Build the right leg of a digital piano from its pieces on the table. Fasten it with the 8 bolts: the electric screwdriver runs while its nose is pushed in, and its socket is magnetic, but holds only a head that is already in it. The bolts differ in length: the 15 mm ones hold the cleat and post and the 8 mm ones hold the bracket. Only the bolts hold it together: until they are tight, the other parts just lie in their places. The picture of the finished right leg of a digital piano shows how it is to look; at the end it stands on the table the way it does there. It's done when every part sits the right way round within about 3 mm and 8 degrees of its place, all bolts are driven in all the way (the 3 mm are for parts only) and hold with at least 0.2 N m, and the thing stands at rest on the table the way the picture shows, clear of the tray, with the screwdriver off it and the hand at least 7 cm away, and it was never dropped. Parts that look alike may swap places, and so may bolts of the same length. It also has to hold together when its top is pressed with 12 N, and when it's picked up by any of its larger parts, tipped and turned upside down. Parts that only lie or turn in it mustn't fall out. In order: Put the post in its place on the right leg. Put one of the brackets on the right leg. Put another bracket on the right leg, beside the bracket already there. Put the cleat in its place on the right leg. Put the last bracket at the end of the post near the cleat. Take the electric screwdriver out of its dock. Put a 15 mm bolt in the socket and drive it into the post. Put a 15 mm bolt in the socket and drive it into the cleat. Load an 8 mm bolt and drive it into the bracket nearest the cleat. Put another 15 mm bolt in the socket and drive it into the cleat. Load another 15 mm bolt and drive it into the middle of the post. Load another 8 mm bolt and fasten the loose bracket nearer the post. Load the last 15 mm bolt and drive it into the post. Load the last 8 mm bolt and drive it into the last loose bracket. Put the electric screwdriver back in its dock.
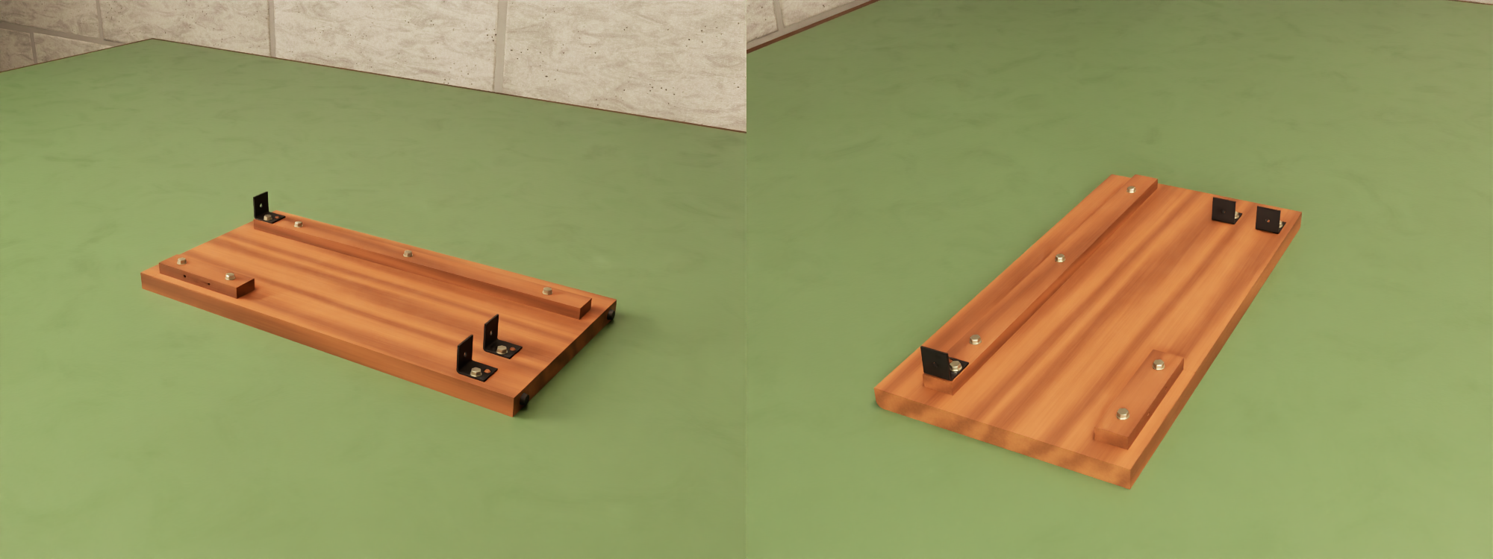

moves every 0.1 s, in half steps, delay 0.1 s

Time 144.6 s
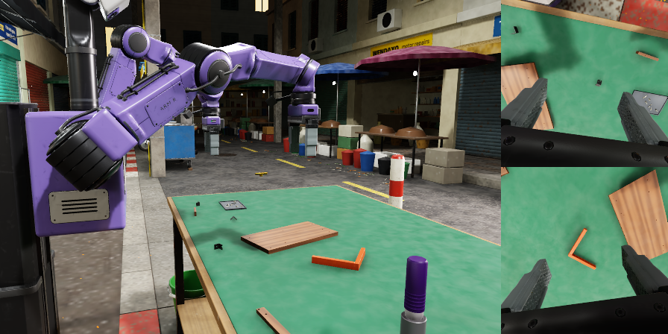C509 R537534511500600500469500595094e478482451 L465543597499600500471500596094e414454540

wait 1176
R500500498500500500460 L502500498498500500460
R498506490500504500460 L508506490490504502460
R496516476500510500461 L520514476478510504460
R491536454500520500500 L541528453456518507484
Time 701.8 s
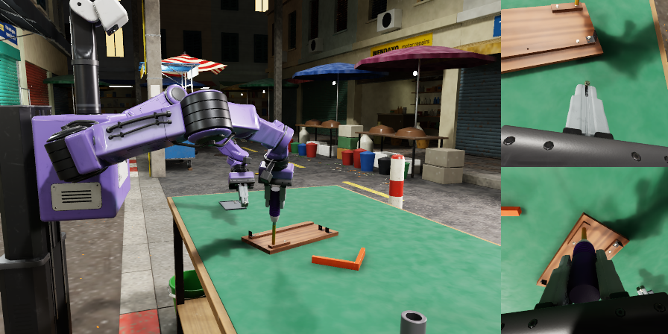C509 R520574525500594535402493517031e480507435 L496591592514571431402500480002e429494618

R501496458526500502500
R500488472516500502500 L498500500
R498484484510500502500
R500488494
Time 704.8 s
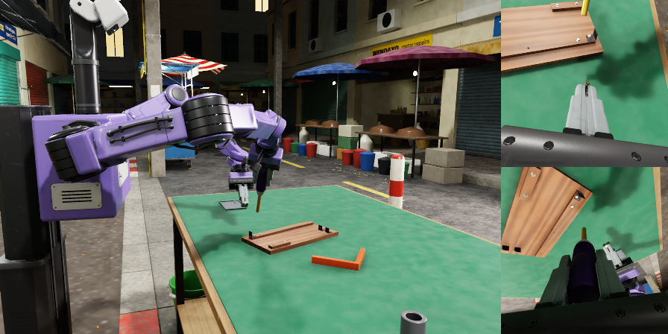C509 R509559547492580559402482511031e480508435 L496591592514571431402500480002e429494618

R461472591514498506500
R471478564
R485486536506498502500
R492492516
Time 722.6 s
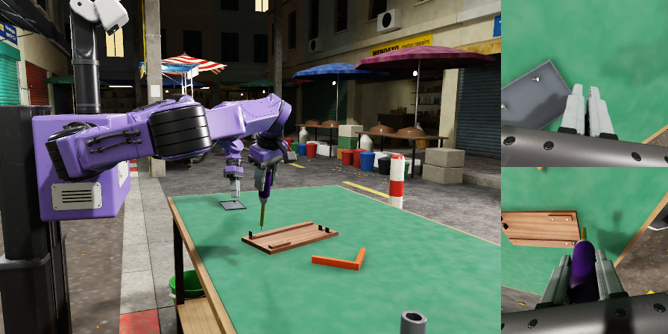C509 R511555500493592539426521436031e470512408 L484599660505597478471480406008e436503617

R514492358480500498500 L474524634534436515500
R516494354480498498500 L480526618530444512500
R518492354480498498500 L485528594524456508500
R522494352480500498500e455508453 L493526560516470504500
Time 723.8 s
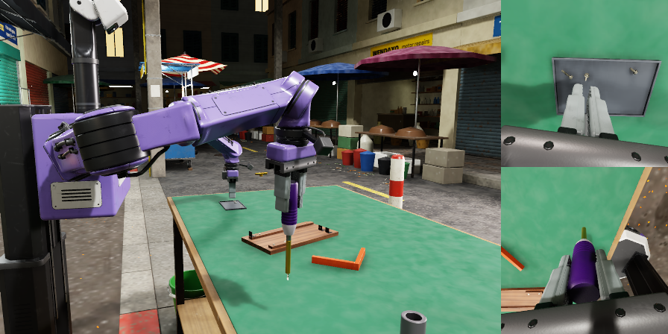C509 R521552433497600508427504432031e451514388 L480606684501600500512500401008e437518620

R513494436
R505494464494500500500
hold
hold
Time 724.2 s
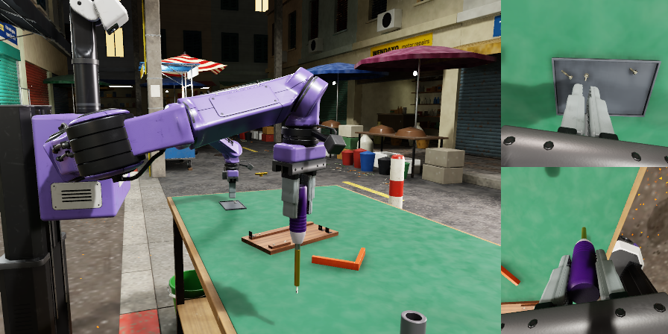C509 R523552423498600503427500432031e449515387 L481605684501600500512500401008e437518620

hold
hold
hold
hold
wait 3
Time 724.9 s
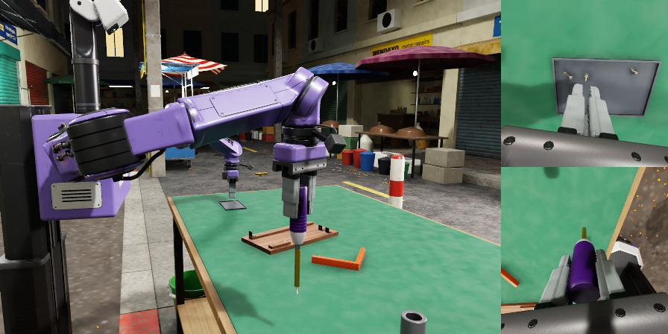C509 R523552423497600503427500432031e450515387 L481606684501600500512500401008e437518620

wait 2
L498502500
L500506500
L500510500500502500500
L500520500
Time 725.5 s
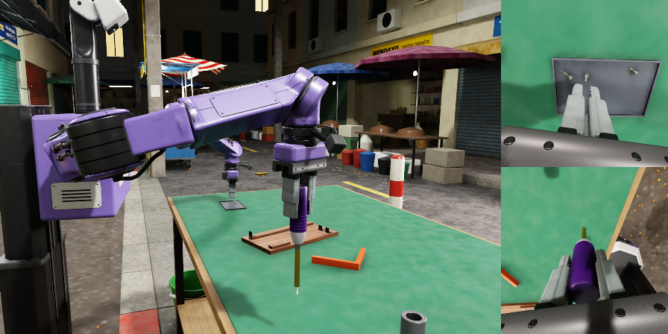C509 R523552423497600503427500432031e450515387 L481606684501600500512500401008e437518620

L500530500
L500534500
L500530500
L500520500
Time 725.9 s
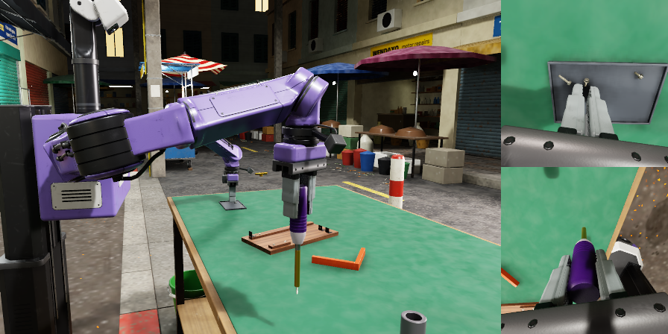C509 R523552423497600503427500432031e450515387 L481611684500600500511500401008e437523621

L500512500
hold
hold
hold
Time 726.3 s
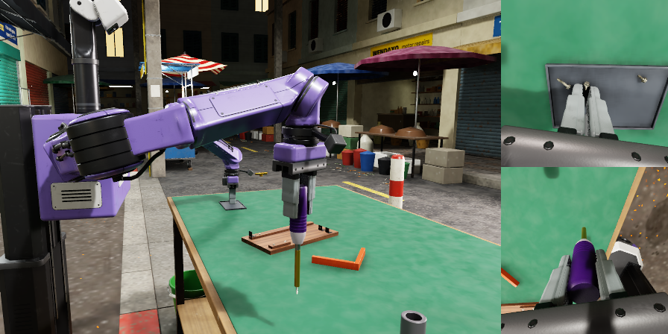C509 R523552422498600503427500432031e450515387 L481612684501600500511500401008e437524621

L498502500500500500503
L498502500500500500503
L498502502500500500496
hold
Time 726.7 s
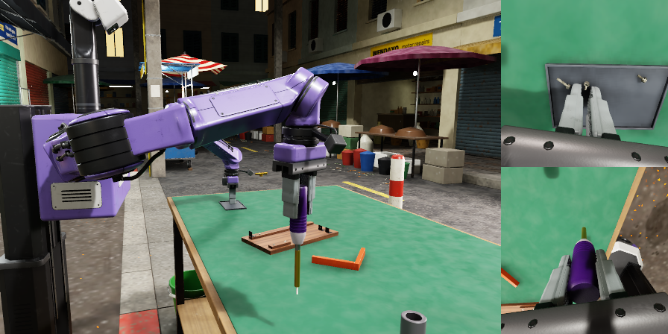C509 R523552422497600503427500432031e450515387 L481612684501600500511500401005e437524621

L500502500500500500495
hold
L500502500
hold
hold
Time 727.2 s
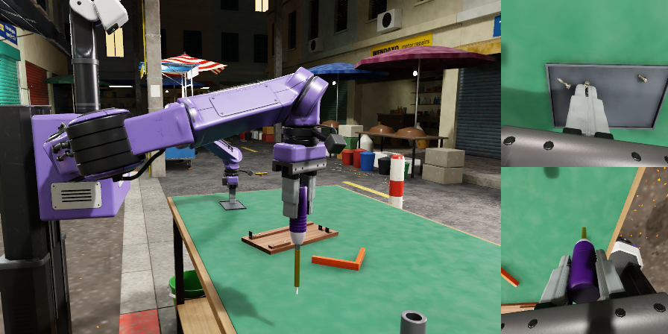C509 R523552423497600503427500432031e450515387 L481612684501600500511500401002e437524621

hold
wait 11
L500494500
L500484500
L500468494
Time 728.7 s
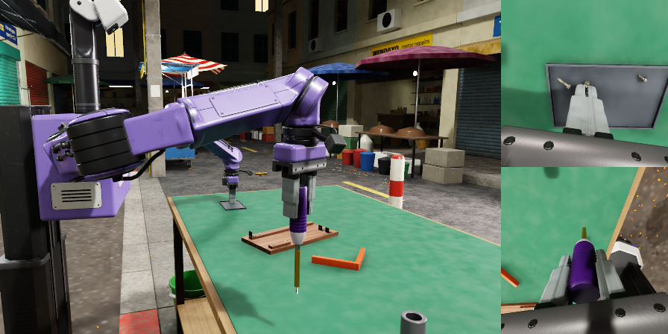C509 R523552423497600503427500432031e450515387 L481612684501600500511500401002e437524621

L500452484
L501444462500502500500
L505440438500504500500
L509448412498510502500
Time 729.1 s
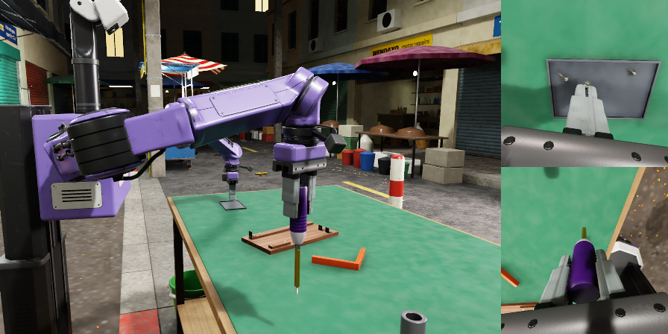C509 R523552423497600503427500432031e450515387 L481605680501600500511500401002e439511617

L510456390498516502500
L512470378498524502500
L514482370500530500500
L514490366500536500500
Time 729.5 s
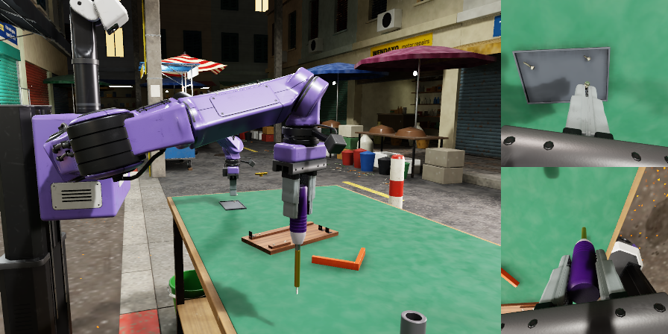C509 R523552423497600503427500432031e450515387 L483598663501600500501500400002e441495605

L514494362500538502500
L512492362498538502500
L512492362498538502500
L508490364498536500500
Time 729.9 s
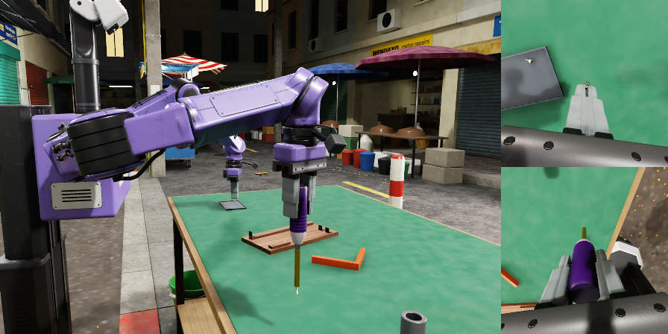C509 R523552423497600503427500432031e450515387 L485597643501600500483501401002e442488596

L504490366498536500500
L502490366498536500500
L504490366498538500500
L508488364500538500500
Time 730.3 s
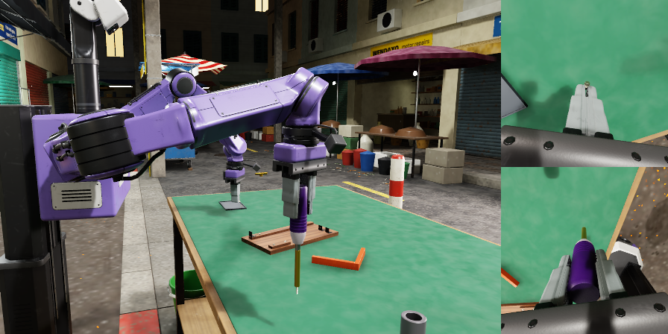C509 R523552423497600503427500432031e450515387 L487595618501600500460500408002e441479581

L510486364500538500500
L508486366500536502500
L506486368498536502500
L508490370498538502500
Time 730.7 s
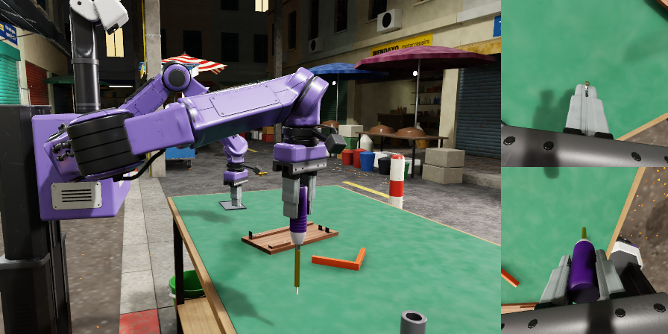C509 R523552423497600503427500432031e450515387 L488593596501600500442501419002e439475568

L512490374498538500500e483490456
L514492378498536500500e486492472
L514492388498532500500e490492488
L511494410498524500500e494494496
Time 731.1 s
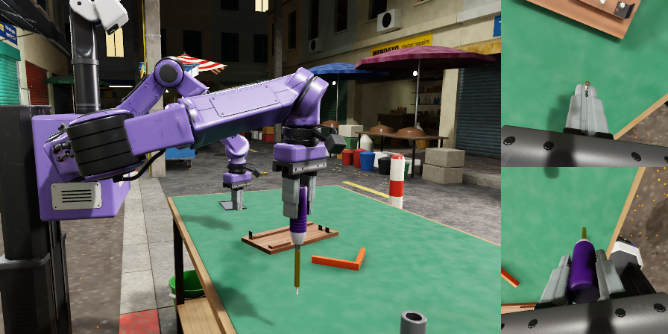C509 R523552422497600503427500432031e450515387 L490591575500600500426500433002e436473561

L507496438500516500500
L503498466500510500500
hold
hold
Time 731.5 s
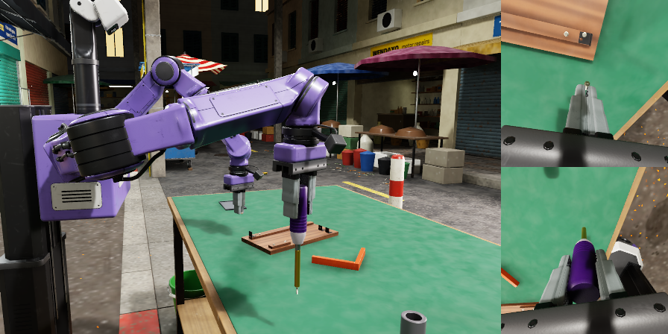C509 R523552423497600503427500432031e450515387 L491591565500600500420500440002e436473560

hold
L500500500
hold
hold
hold
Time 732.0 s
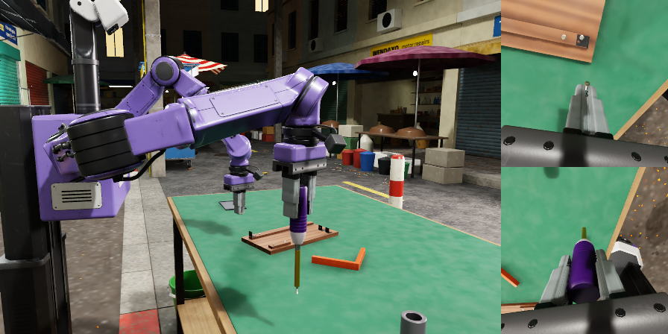C509 R523552423497600503427500432031e450515387 L491591564500600500419500441002e436473560

hold
R500498504 L498500504 B500500504
R506498514500498500500 L494500510500498500500 B500500513
R514498530500494500500 L486500522500494498500e494492518 B500500524
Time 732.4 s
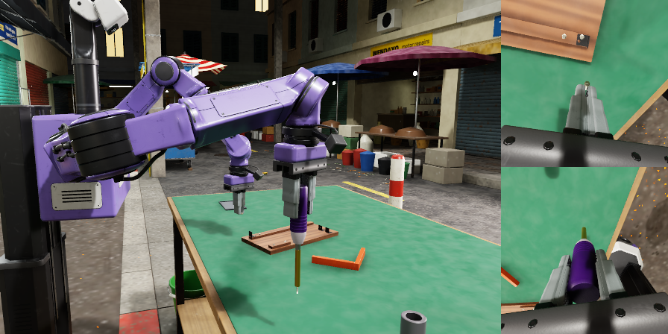C509 R524552425498600503428500431031e451515388 L490591566500600500420500440002e435473561

R525496548500490500500 L481500534498490498500 B500500535
R527496560500488500500 L473500544498488500500 B500500544
R527496564500488498500 L471500544498488500500 B500500553
R521498562500490498500 L469500540500490500500 B500500561
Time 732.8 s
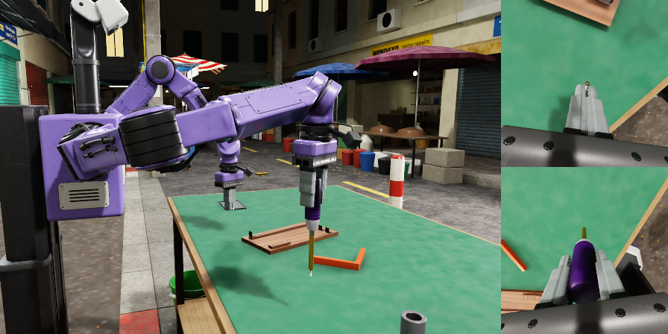C509 R536552451497600503441500419031e470513402 L478591584500600499432500426002e426471571

R517498558500490498500 L469500534500490500500 B500500568
R513496554500490500500 L468500530502490500500 B500500574
R509496548500492500500 L470500526500492502500 B500500579
R505496542500492500500 L474500522500492500500 B500500583
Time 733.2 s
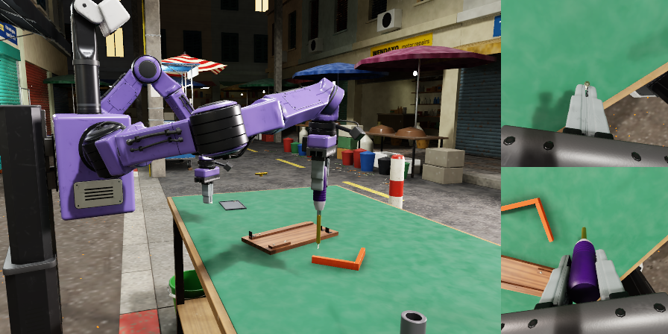C509 R545552493496600502464500407031e492511430 L454591606501600500454500411002e409470581

R501498534500494498500 L478500516500494500500 B500500585
R496498526 L482498510 B500500585
L488498504 B500500585
B500500583
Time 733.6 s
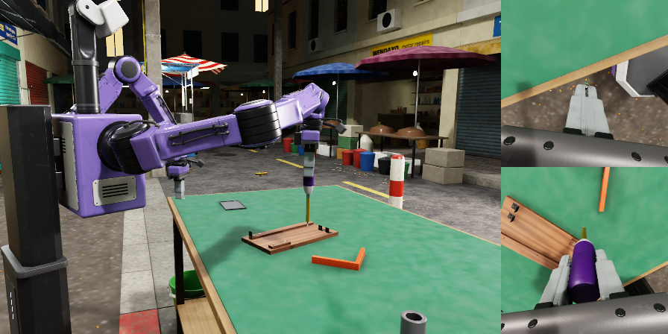C509 R542552533496600501488500401031e505510454 L427591621501600500476500403002e394469585

R500498496500500500500 L500500498 B500500580
R502498488 L506500496 B500500575
R506498480500502500500 L514500496500502500500 B500500569
R510496472500506500500 L522498494500504500500 B500500562
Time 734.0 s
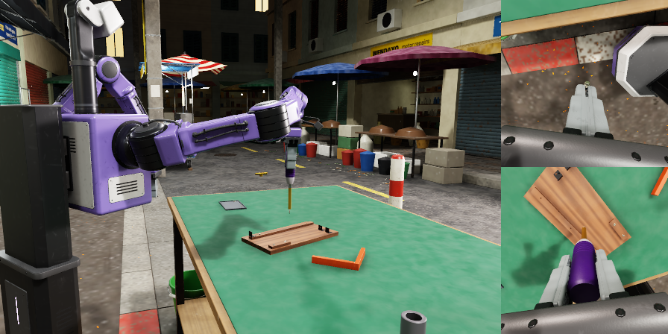C509 R531552571496600500512500401031e514510490 L398591629501600500501500400002e371469585

R513496464500508500500 L528498496500508500500 B500500555
R519498458500508500500e503512464 L534498495500508500500 B500500546
R523498452500508500500 L540500495500510500500 B500500536
R527498448500510500500 L546500495500510500500 B500500526
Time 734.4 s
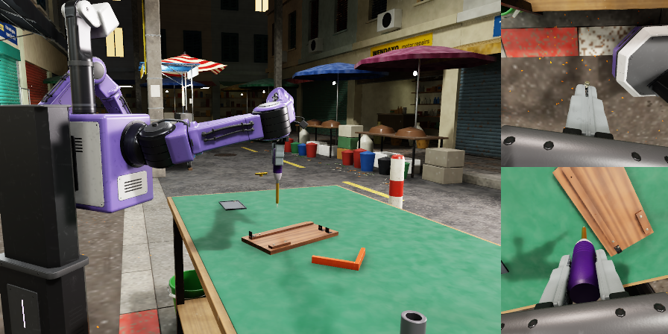C509 R524552585497600500522500402031e516512503 L386591630501600500510500401002e363470583

R529498442500512500500 L550500495500510500500 B500500516
R531498440500512500500 L552498495500512500500
R529498440500512500500 L550498495500512500500
R525498450 L542498495500510500500
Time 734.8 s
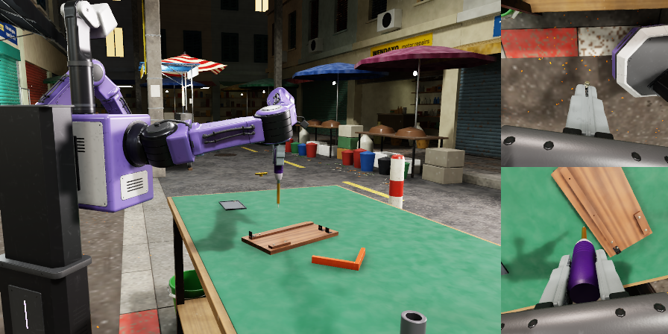C509 R527552580497600500518500402031e517514498 L390591629500600500506500400002e364472582

R515498466500506502500 L528500496
R508498480 L514500498500504498500
R502498492500502500500
hold
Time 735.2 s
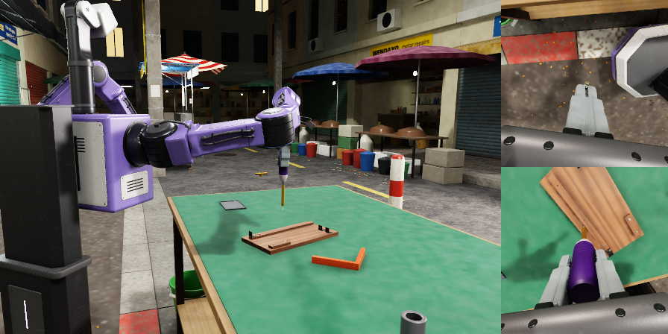C509 R529552575496600500515501401031e517515494 L394591629501600500503500400002e366473582

L500500500
hold
hold
hold
hold
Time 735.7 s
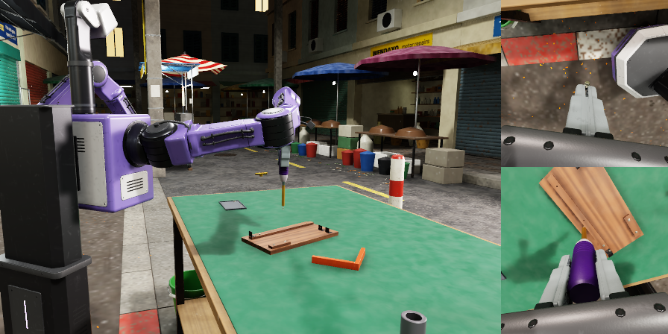C509 R529552575496600500515501401031e517515494 L394591629501600500503500400002e366473582

hold
hold
hold
hold
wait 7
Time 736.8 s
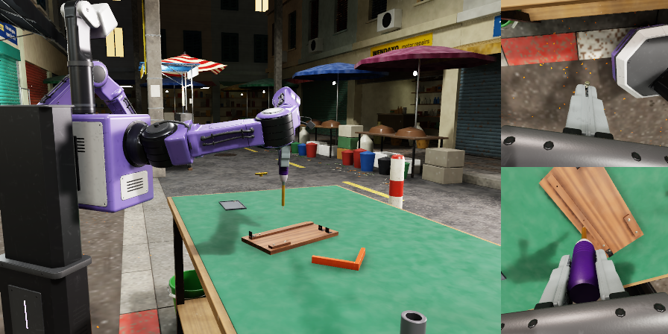C509 R529552575496600500515501401031e517515494 L394591629501600500503500400002e366473582

hold
hold
hold
hold
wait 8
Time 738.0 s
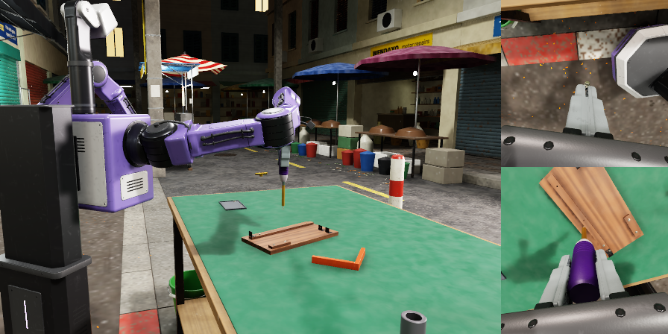C509 R529552575496600500515501401031e517515494 L394591629501600500503500400002e366473582

hold
hold
hold
hold
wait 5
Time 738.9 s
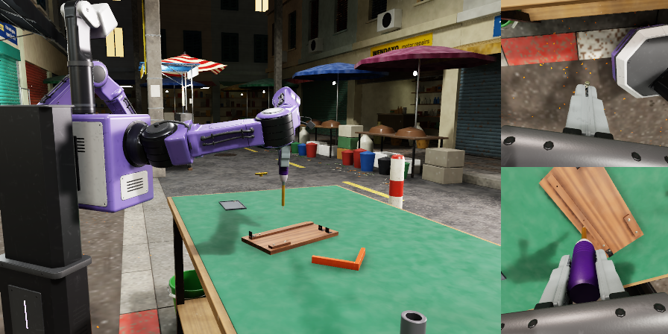C509 R529552575496600500515501401031e517515494 L394591629501600500503500400002e366473582

hold
hold
hold
hold
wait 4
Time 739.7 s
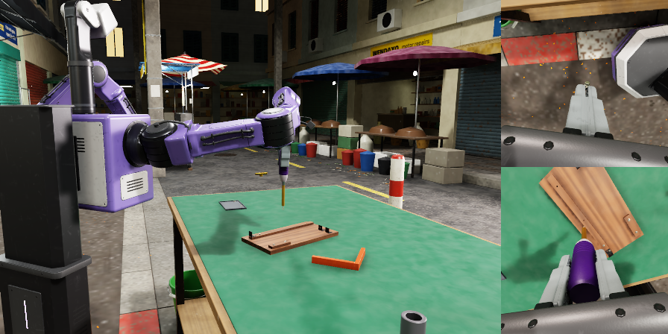C509 R529552575496600500515501401031e517515494 L394591629501600500503500400002e366473582

hold
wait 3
R498500500 L502500498
R498512500 L512498494498502496500
R498528500 L528498486496506492500
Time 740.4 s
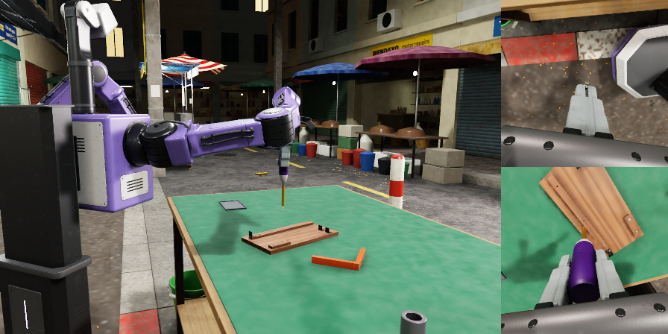C509 R529552575496600500515501401031e517515494 L395591629501600499503499400002e366473582

R500550502498500500500 L558500471494512482500
R500564502 L583502455492518474500
R500562502 L609502438489524466500
R500548500 L625500430489526462500
